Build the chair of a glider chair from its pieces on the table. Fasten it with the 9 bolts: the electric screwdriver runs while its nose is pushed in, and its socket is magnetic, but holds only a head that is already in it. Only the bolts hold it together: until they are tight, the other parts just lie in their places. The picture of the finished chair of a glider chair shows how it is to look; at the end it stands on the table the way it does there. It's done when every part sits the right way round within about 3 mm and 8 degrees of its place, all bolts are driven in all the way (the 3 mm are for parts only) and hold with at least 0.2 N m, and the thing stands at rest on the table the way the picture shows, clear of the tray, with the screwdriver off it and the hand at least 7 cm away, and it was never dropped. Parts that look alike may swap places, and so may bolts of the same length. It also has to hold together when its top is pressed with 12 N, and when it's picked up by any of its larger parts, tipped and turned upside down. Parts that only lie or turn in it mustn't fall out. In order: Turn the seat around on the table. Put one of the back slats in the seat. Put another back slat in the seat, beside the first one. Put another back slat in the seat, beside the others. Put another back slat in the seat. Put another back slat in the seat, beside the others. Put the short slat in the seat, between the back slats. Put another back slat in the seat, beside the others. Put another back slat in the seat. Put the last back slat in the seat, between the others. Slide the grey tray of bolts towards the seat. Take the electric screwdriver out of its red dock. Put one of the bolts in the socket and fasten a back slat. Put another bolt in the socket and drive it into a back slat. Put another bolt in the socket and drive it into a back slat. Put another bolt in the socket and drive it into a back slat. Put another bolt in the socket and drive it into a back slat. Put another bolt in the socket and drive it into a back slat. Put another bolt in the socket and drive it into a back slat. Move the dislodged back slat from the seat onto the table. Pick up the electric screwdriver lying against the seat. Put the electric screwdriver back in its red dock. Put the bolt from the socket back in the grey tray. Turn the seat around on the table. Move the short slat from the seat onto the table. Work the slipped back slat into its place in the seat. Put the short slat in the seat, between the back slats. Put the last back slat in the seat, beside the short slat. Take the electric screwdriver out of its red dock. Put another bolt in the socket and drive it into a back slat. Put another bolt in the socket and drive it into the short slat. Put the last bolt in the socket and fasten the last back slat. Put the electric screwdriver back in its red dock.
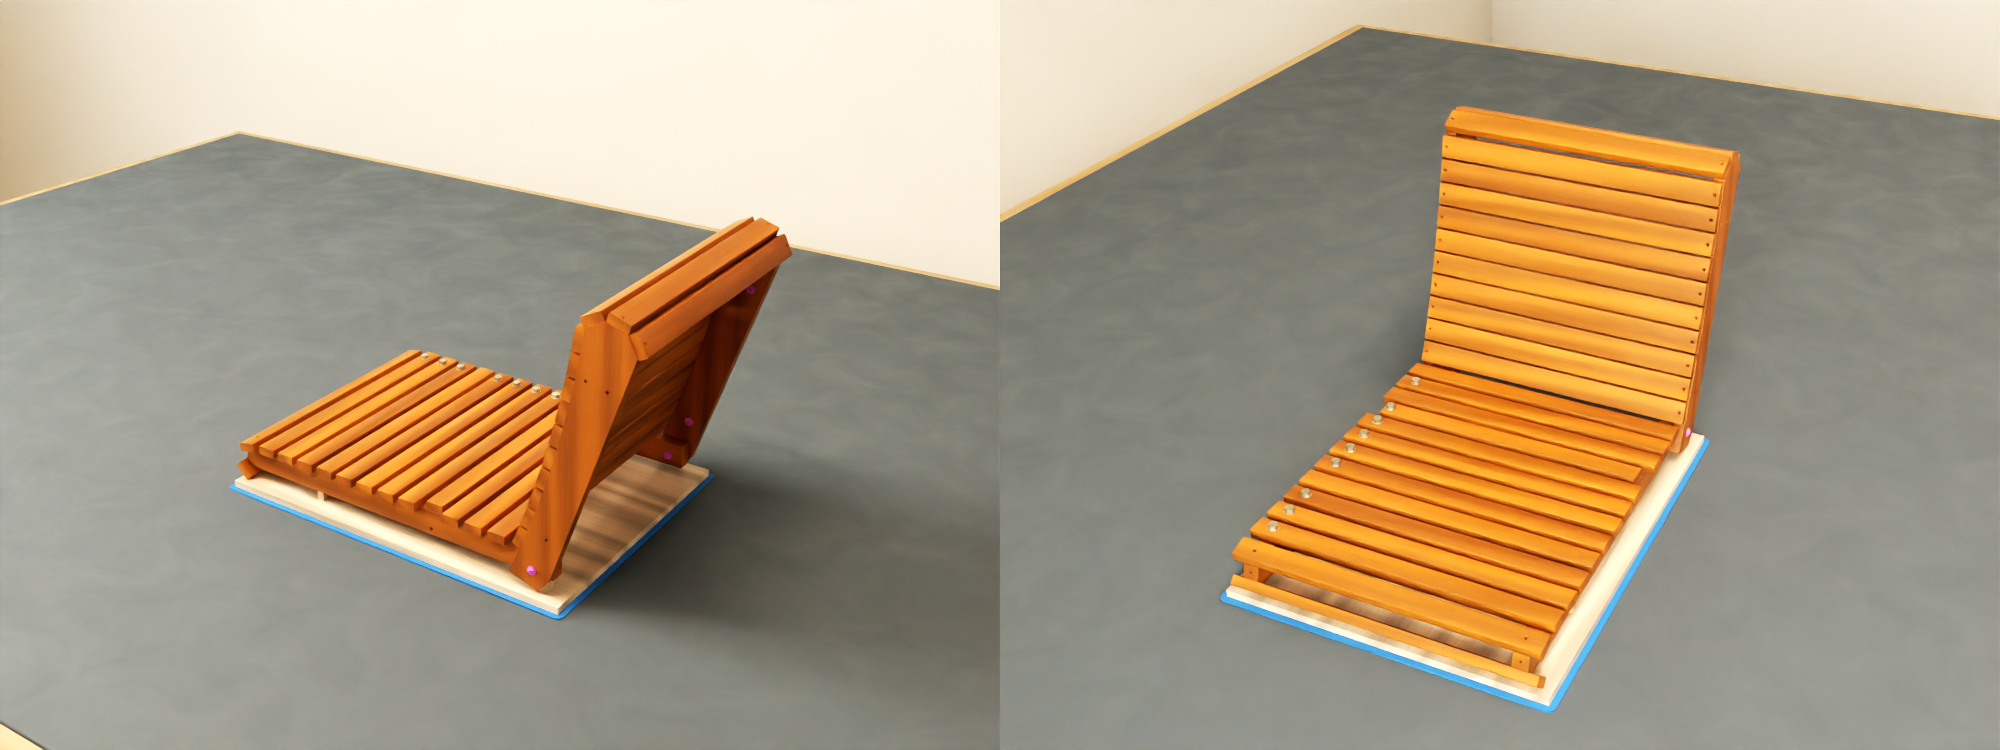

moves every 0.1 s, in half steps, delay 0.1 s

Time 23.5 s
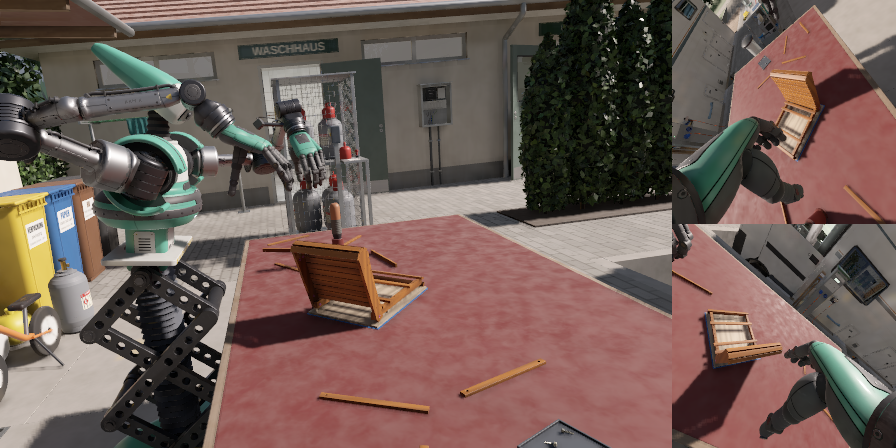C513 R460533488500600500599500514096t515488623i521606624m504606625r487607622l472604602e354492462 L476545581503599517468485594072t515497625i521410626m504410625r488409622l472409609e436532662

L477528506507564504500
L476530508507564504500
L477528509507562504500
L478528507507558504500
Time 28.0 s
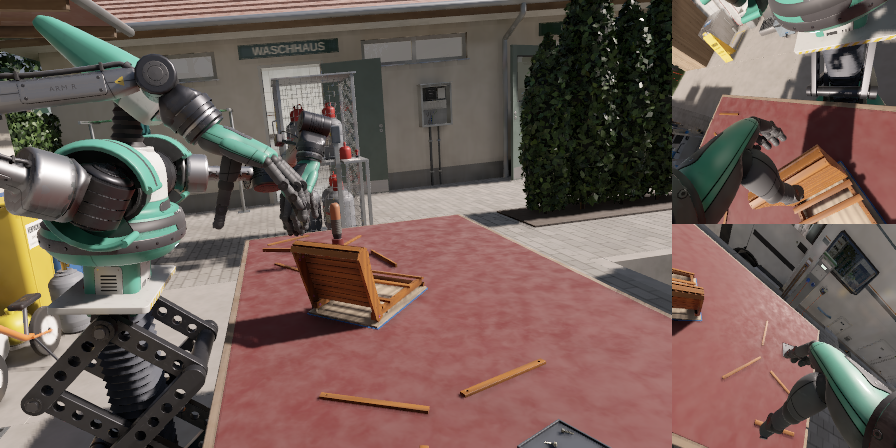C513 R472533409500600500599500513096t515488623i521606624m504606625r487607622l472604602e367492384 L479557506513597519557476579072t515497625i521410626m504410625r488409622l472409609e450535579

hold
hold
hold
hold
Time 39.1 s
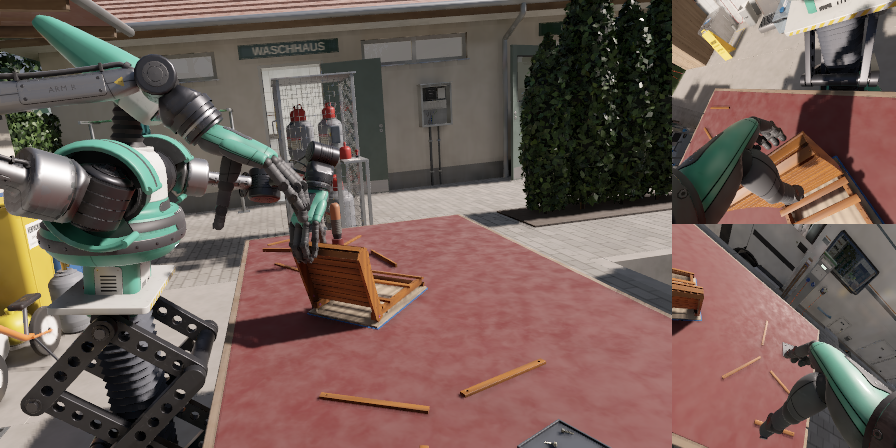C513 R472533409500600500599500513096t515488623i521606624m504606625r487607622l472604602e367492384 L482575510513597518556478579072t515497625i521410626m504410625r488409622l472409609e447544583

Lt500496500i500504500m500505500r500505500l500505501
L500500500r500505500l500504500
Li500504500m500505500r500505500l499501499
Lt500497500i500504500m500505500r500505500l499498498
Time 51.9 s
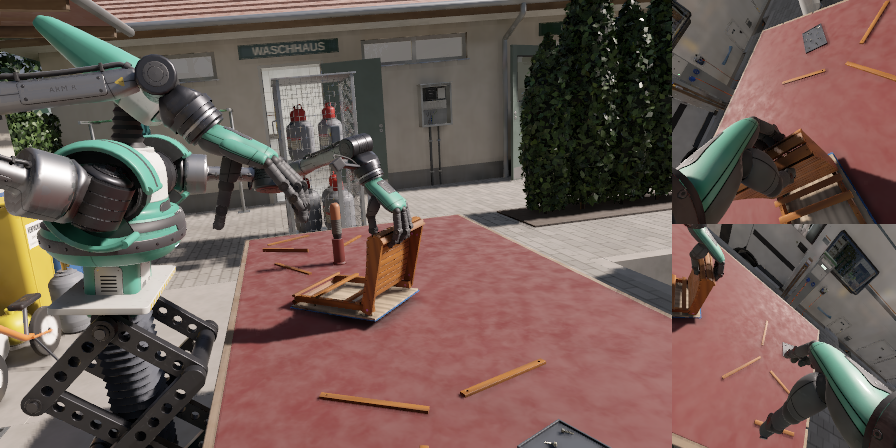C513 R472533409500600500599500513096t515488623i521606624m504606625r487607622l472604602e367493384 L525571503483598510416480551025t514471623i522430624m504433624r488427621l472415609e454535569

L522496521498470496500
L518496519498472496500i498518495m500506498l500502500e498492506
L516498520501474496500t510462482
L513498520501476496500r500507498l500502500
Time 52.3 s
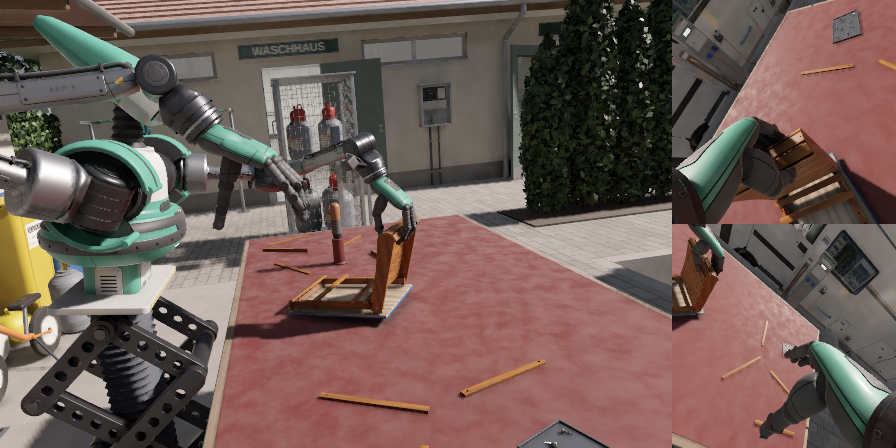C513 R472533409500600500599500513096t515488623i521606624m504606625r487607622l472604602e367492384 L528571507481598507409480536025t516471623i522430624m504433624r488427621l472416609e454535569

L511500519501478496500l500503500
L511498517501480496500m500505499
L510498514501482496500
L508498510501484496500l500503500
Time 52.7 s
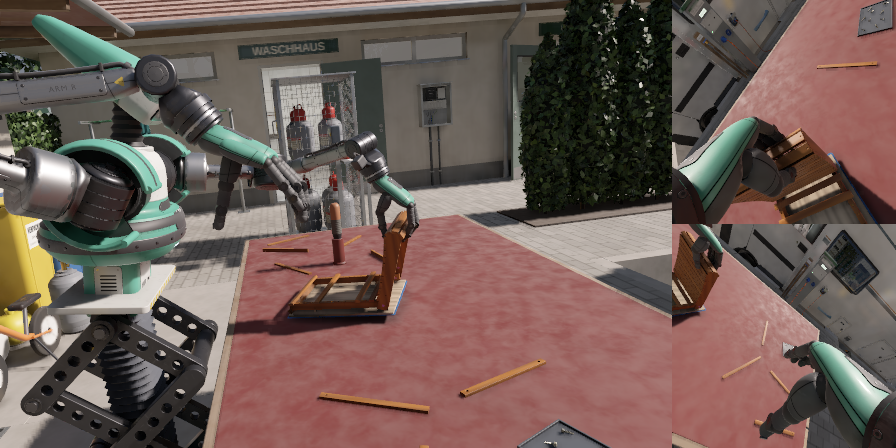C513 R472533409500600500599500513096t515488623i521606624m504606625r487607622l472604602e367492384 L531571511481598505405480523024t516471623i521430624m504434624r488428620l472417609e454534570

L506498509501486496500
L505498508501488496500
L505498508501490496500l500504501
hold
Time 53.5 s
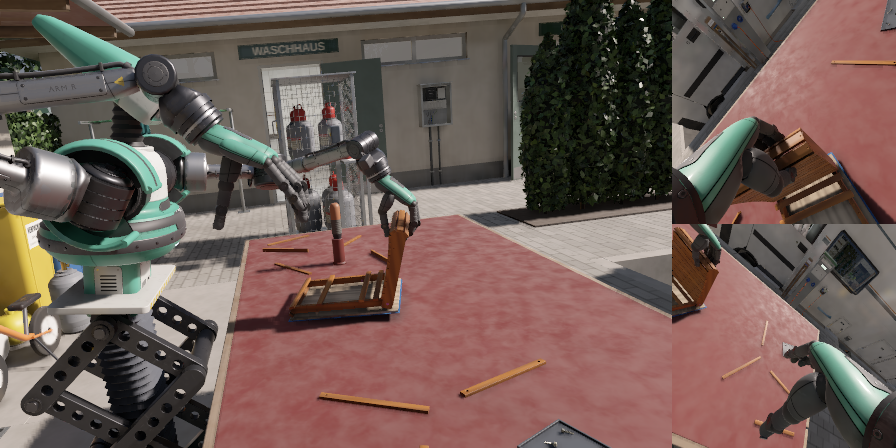C513 R472533409500600500599500513096t515488623i521606624m504606625r487607622l472604602e367492384 L532571513480598503403480514024t516471623i521430624m504434624r488429620l473417609e454533570

hold
hold
hold
hold
hold
hold
hold
hold
Lt508462482
hold
hold
hold
hold
hold
hold
hold
Lt507462482
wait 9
L503500499
L506506499499500497500
L510512499500500500500
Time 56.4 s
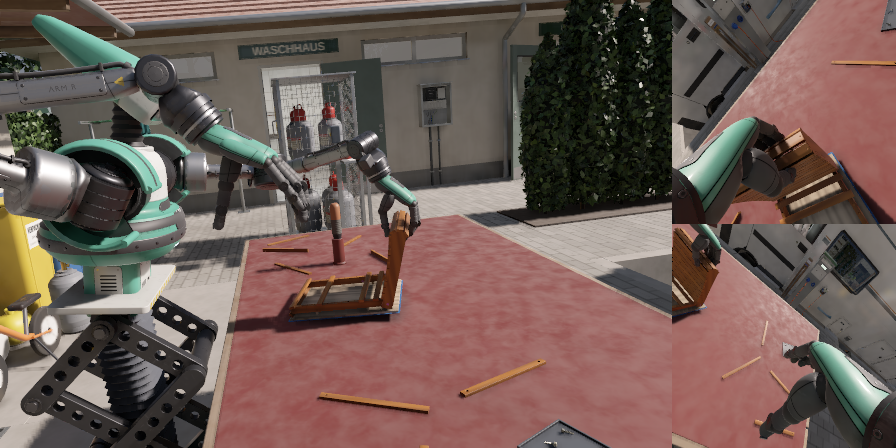C513 R472533409500600500599500513096t515488623i521606624m504606625r487607622l472604602e367492384 L532571513480598503403480514024t516471623i521430624m504434624r488429620l473417609e454533570

L512516500499500502500
L512516500499498502500
L509512501499498502500
L506506502
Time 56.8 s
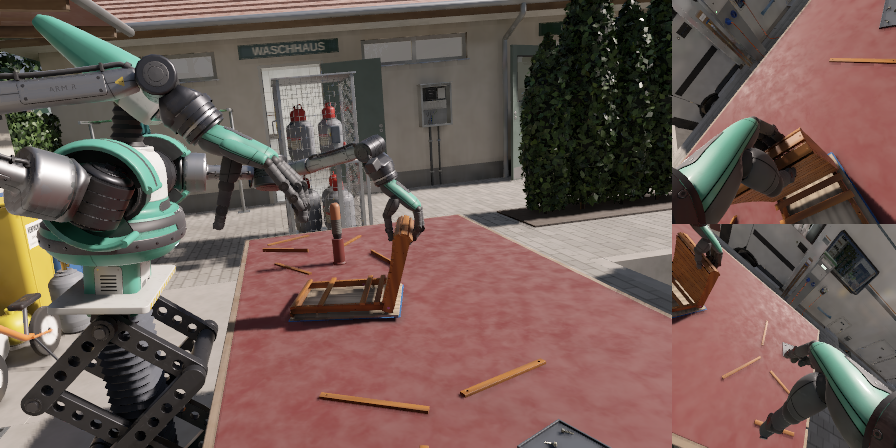C513 R472533409500600500599500513096t515488623i521606624m504606625r487607622l472604602e367492384 L534574513476597502404476515024t516471623i521430624m504434624r488429620l473417609e454534567

L502502501
hold
hold
hold
hold
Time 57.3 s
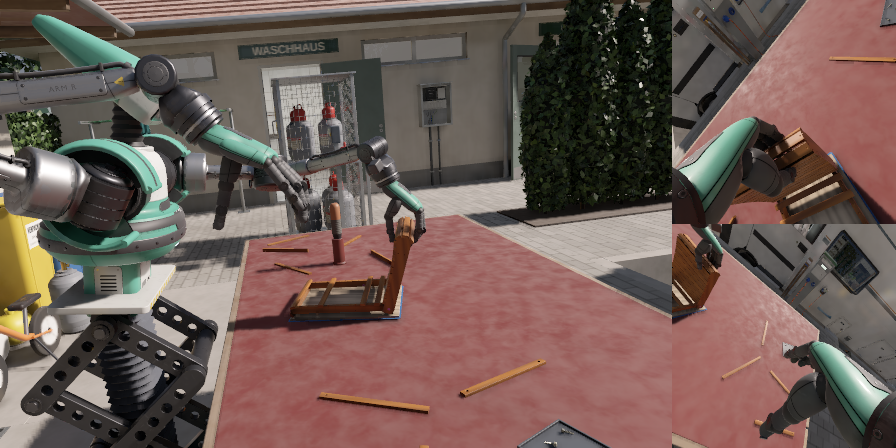C513 R472533409500600500599500513096t515488623i521606624m504606625r487607622l472604602e367492384 L535575513475597502404475515024t516471623i521430624m504434624r487429620l473417609e455534565

hold
hold
hold
hold
hold
hold
hold
Lr500505499
hold
hold
hold
hold
hold
hold
Lt506463483
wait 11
L500502500t504474491i500512498m500503499r500504499l500501500
Lt501494499i500503500m500501500r500501500
Lt500501500i500499500m500499500r500499500l500499500
Lt500501500m500499500r500498500l500498500
Lt500501500i500499500m500498500r500498500
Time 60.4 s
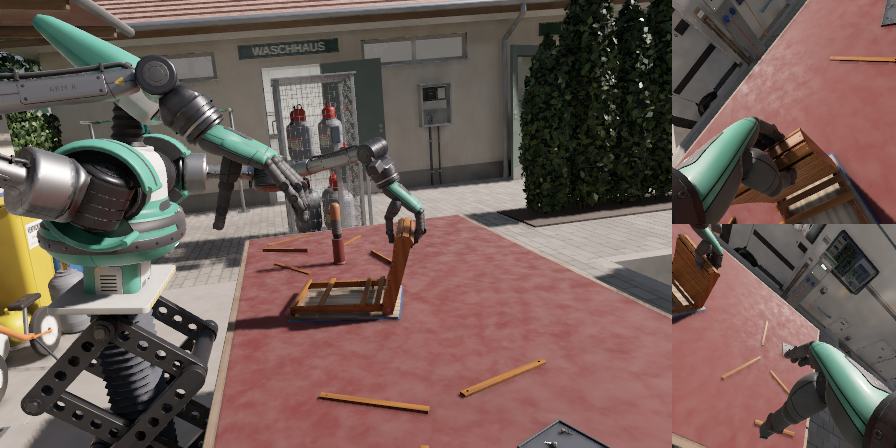C513 R472533409500600500599500513096t515488623i521606624m504606625r487607622l472604602e367492384 L535575513476597502404476515028t515474624i521428625m504433624r487428620l472416609e455534566

Lt500501500i500499500m500497500r500498500l500497500
Lt500509500i500493500m500492500r500493500l500494500
Lt500515500i500486500m500486500r500487501l500491499
Lt500518501i500478500m500483501r501482501l500490497
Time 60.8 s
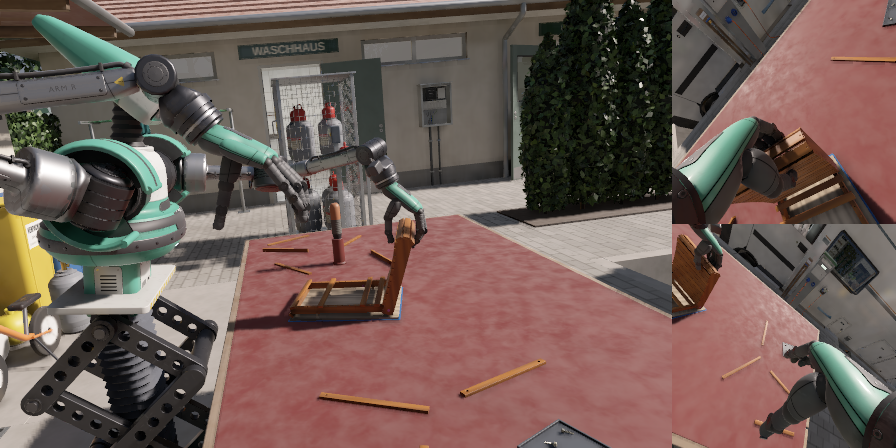C513 R472533409500600500599500513096t515488623i521606624m504606625r487607622l472604602e367492384 L535575513476597502404477514039t515478624i521422625m504427625r487422621l472410609e455534566

Lt500516501i500477499m500485501r501479499l500491496
L498498499i500491500m500492500r500490500l500495498
Li500503501r499500500l500498499
L500498500i500509501m500499500r500507501l500501500
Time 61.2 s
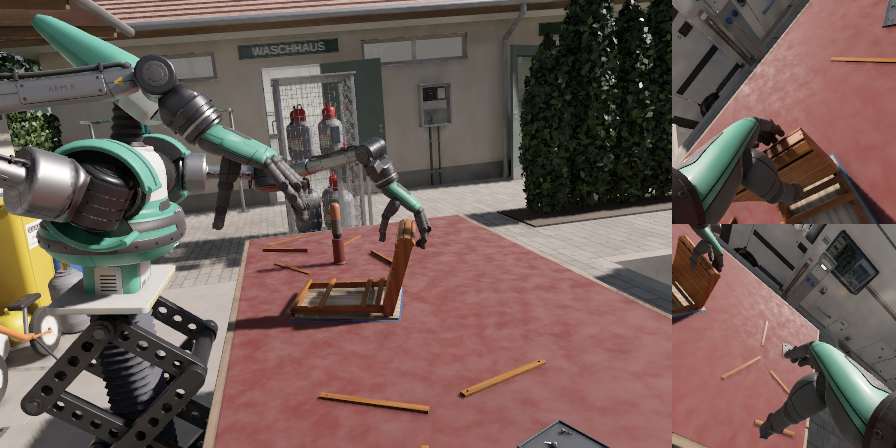C513 R472533409500600500599500513096t515488623i521606624m504606625r487607622l472604602e367492384 L535575513477597502404477514076t515496625i521401625m504410625r488402621l472402605e454534566

L502492501i500507500r500506500l500503501
L504482501l500503501
L506466499i500501500l500503501
L503454499l500502501
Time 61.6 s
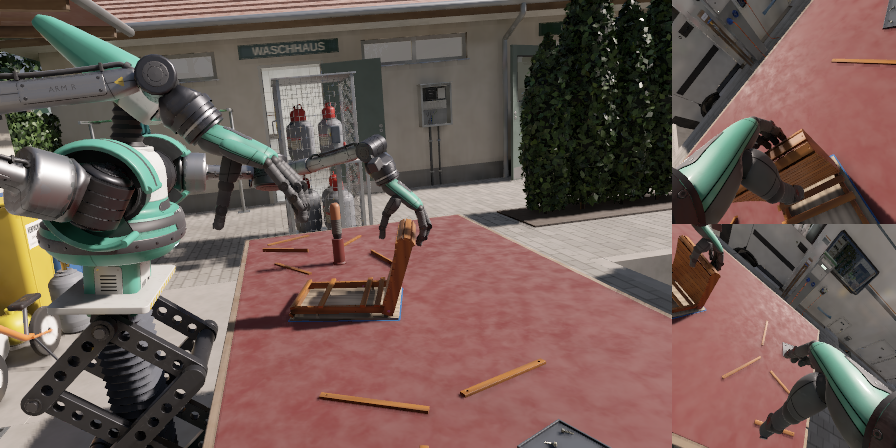C513 R472533409500600500599500513096t515488623i521606624m504606625r487607622l472604602e367492384 L535573513477597502404477514073t515497625i521410625m504409625r488409621l472405606e455533566

L497442501
L492440502l500501501
L489442502l500502501e500470507
L489456502
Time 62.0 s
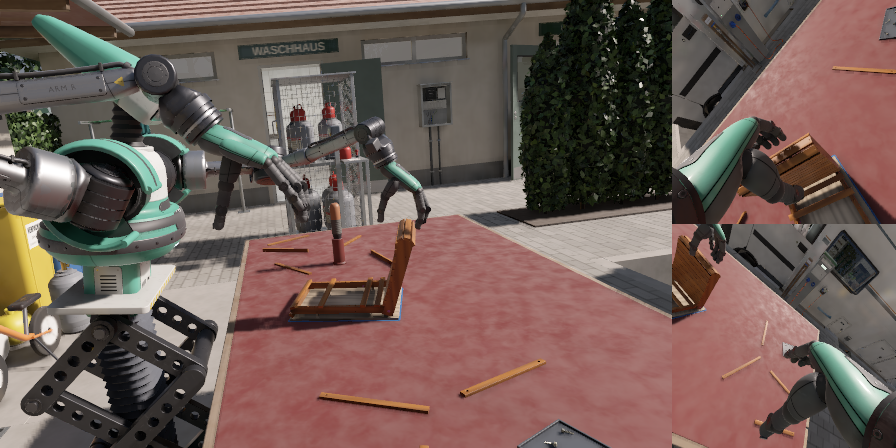C513 R472533409500600500599500513096t515488623i521606624m504606625r487607622l472604602e367492384 L535562513477597502404477514073t515497625i521410625m504409625r488409621l472406607e455529565

L494474501
hold
hold
hold
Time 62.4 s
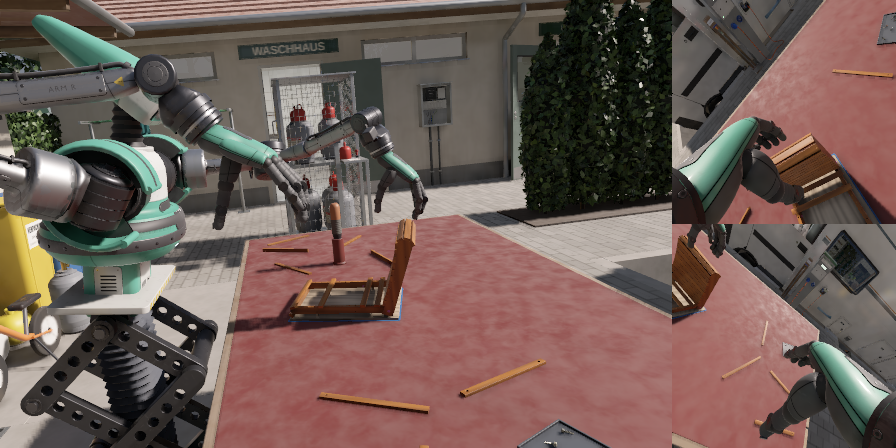C513 R472533409500600500599500513096t515488623i521606624m504606625r487607622l472604602e367492384 L534557514477597502404477514073t515497625i521410625m504409625r488409621l472408608e455526566

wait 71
Li500499500m500501500
Lt500503500i499496500m500513497r500507499l500501501
Lt500509500i497490500m501535482r500531490l502517503
Lt500513499i495487499m502541463r502548467l506545491
Lt500511498i495490498m502531454r503541450l507552465
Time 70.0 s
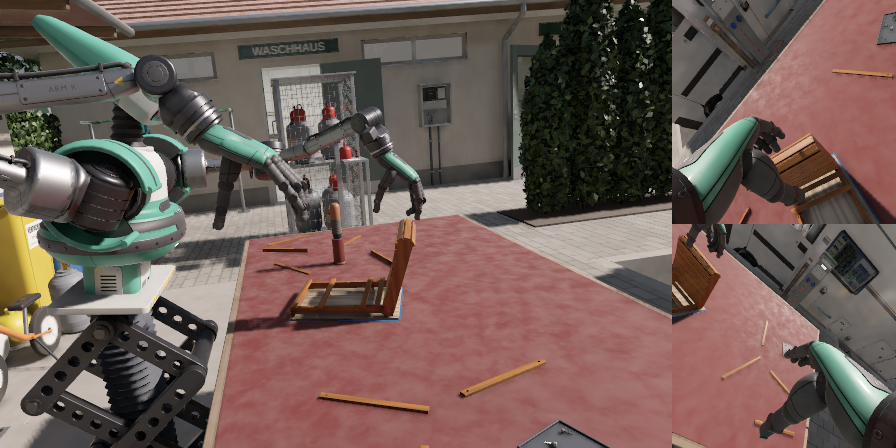C513 R472533409500600500599500513096t515488623i521606624m504606625r487607622l472604602e367492384 L534557514477597502404477514070t515503625i519402626m504435615r487429616l474419611e455526566

Lr502520460l503532451
Lt500503499r501504480l501508462
Lm500501496l499497485
Lr500500498l501500496
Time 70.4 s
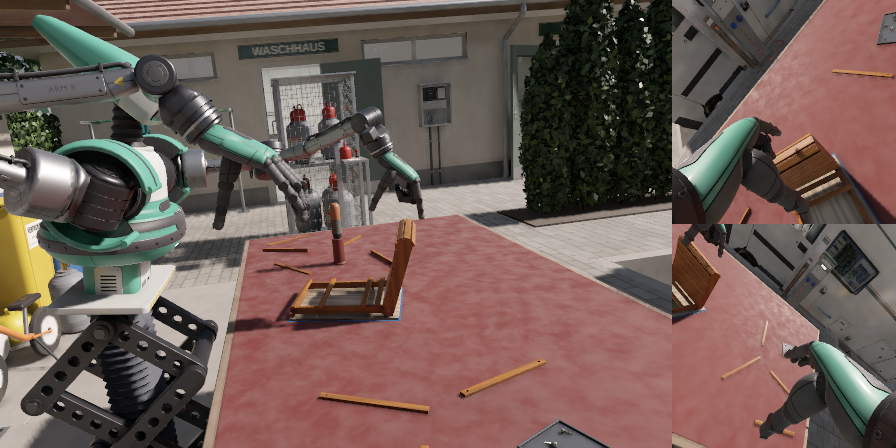C513 R472533409500600500599500513096t515488623i521606624m504606625r487607622l472604602e367492384 L534557514477597502404477514072t515512623i515395624m506456575r490460571l479462564e455526566

Lr500499496l500499497
hold
Lr500500498l500500498
Lr500500499
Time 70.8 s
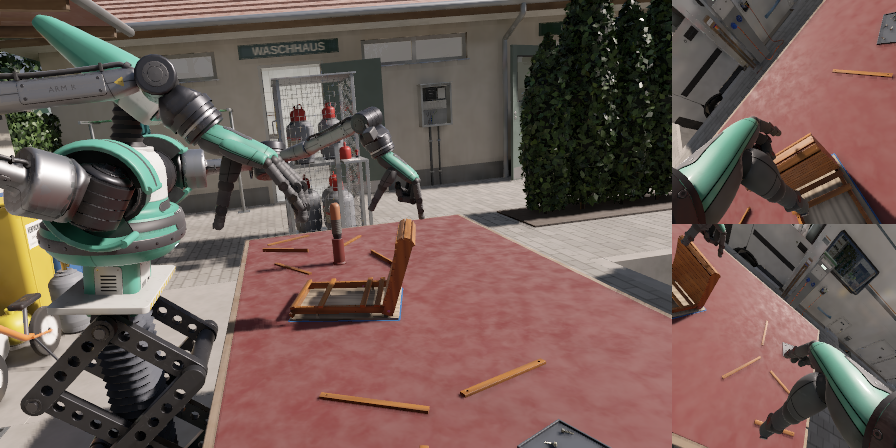C513 R472533409500600500599500513096t515488623i521606624m504606625r487607622l472604602e367492384 L534557514477597502404477514072t515512623i515395624m506456575r490460567l478461560e455526566

Ri499500500m500493500r500499500
Ri497500500m500467494r500480501l501492504
Ri495500500m501444473r501448487l503463506
Ri495500500m502449457r502437457l507439486
Rm501471460r502457447l506446461
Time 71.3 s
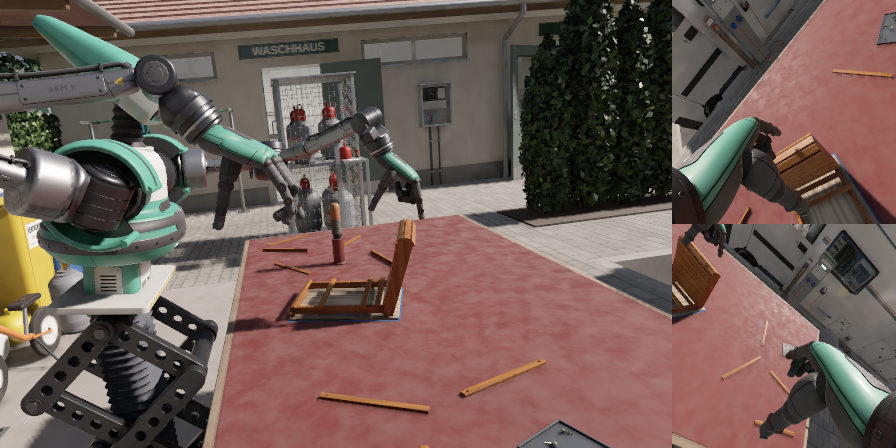C513 R472533409500600500599500513080t515488623i517605624m505560610r488569617l473581609e367492384 L534557514477597502404477514072t515512623i515395624m506456575r490460566l479461560e455526566

Rr502485460l505472455
Rr501498486l501495473
Rm501500494r500500498
Rr500500498l501500498
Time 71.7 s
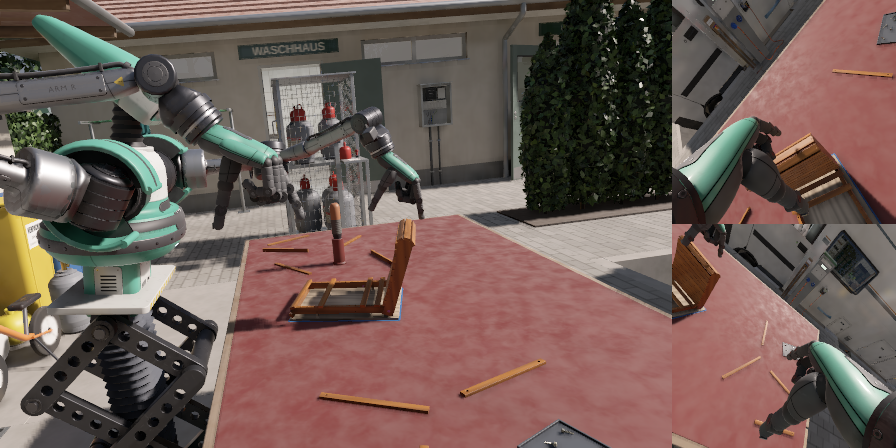C513 R472533409500600500599500513072t515488623i515605624m506543578r490540569l479538564e367492384 L534557514477597502404477514072t515512623i515395624m506456575r490460566l479461560e455526566

Rr500501497l500500498
Rr500500498
Rr500500498l500500498
Rt500505502i500490502l500500497 Lt500490502i500510502
Rt500510501i500484500 Lt500484502i500516501
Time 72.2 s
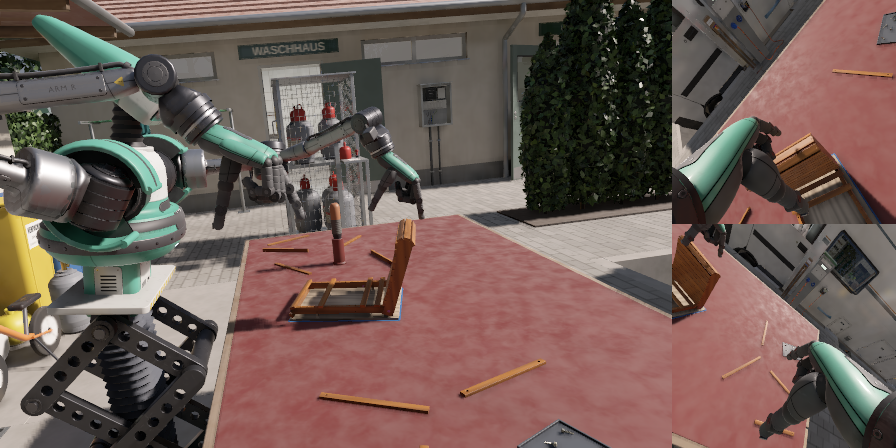C513 R472533409500600500599500513072t515488623i515605624m507544574r490540567l479539561e367492384 L534557514477597502404477514072t515512623i515395624m506456575r490460566l479461560e455526566

Rt500511501i500484497 Lt500485499i500516497
Rt500511500i500488491 Lt500489495i500511491
Rt500510496i501489484 Lt500491489i501511484
Rt500511489i500496492 Lt501489486i500506491
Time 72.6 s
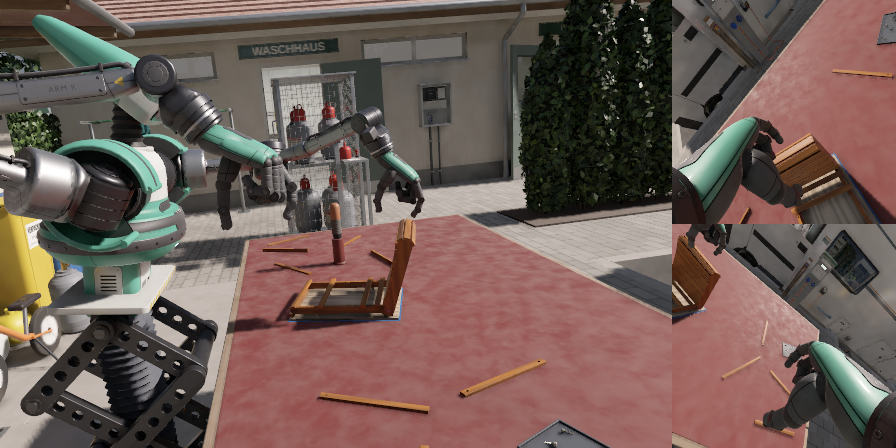C513 R472533409500600500599500513048t515501624i515584619m507544574r490540566l478539559e367492384 L534557514477597502404477514043t515494622i515415619m506456575r490460566l479461560e455526566

Rt500512483i500497492 Lt501488497i501507499m500500498r500500499l500500499
Rt501513493i500495499 Lt501481495i502516494m500500497r500500497l501500497
Rt501517500i503483491m500500497r500501498l501501498 Lt501475493i504525487m500500497
Rt502523498i504478489r500500497 Lt502478490i504520487m500500497r500500497l501499497
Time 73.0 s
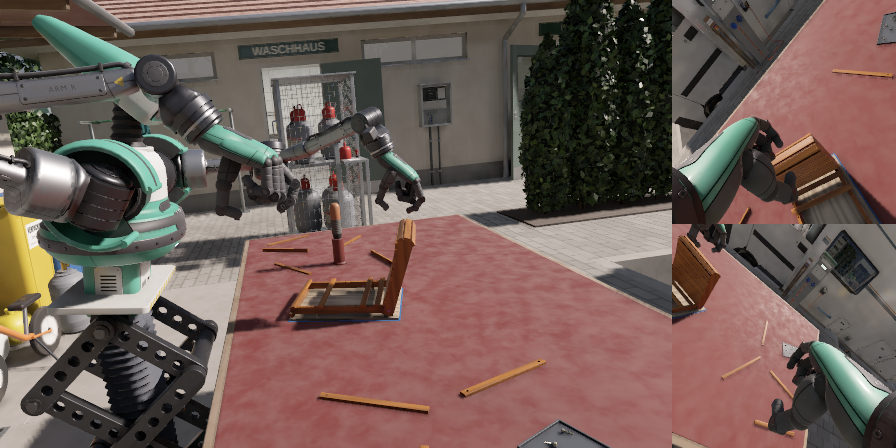C513 R472533409500600500599500513029t516517612i516577610m507544574r490540566l479539559e367492384 L534557514477597502404477514017t516476613i517431610m506456572r490460564l479461558e455526566

Rt499493499i499505499m500500501r500500501l500500501 Lt499513496i498486501m500500502r500500502l500500502
Rt499488495m500500502 Lt499521500m500500502r500500502l500500502
Rr500500502
Rt500495496 Lm500500502r500500501l500500501
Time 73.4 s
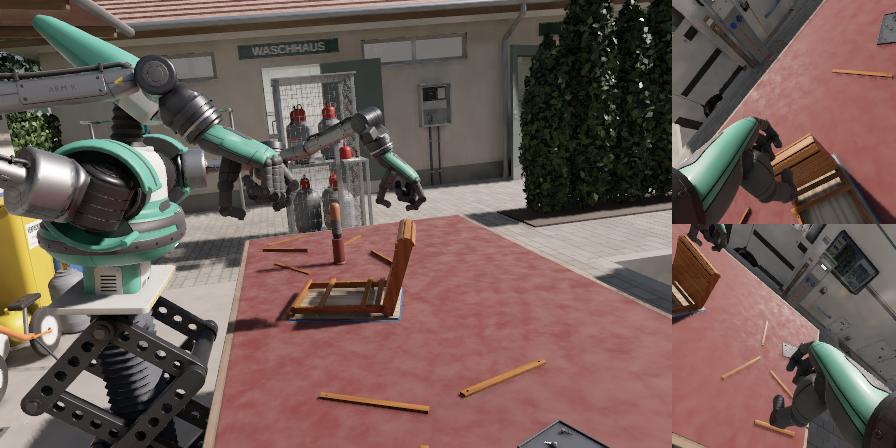C513 R472533409500600500599500513027t516518610i516576607m507544574r490540566l478539560e367492384 L534557514477597502404477514024t516480607i516425607m506456573r490460565l479461559e455526566

Ri500501500
Lm500500501
Rt500503499i500495500 Lt501495499i501505500
Rt501509499i501489500 Lt501490499i501511500
Rt501511499i501489500 Lt500497499i500503499
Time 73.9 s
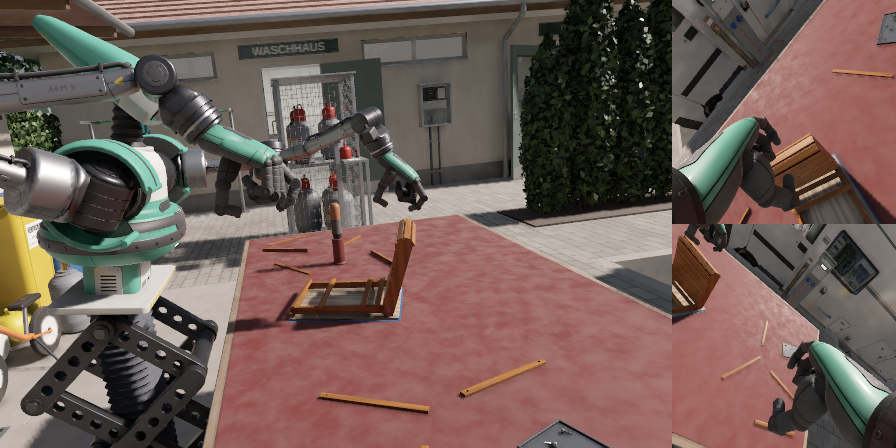C513 R472533409500600500599500513030t516516607i516577608m507544574r490540566l478539560e367492384 L534557514477597502404477514029t516483607i516423608m506456574r490460566l479461559e455526566

Rt501504499i501495500 Lt501491498i502509497m500500498r500500498l500500498
Ri500497500 Lt502483494i503515492m500500497r500500497l501500497
Rt500498500i500499500 Lt503476491i504522489m500500497r500500497
Rt500500501 Lt503480492i503517492m500500497r500500497l501499497
